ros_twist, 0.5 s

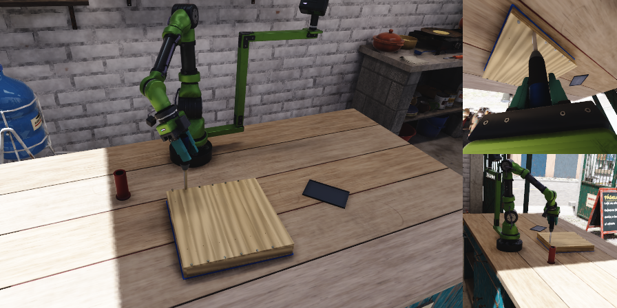R 261 -82 190, 36 37 -86, -70 71 1, 36. Camera 1088 -319 751, -76 35 -55, 39 92 5

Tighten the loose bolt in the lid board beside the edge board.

twist: {linear: {x: -0.001, y: 0.001, z: -0.001}, angular: {x: 0.00, y: 0.00, z: 0.00}}
gripper: {position: 0.000}
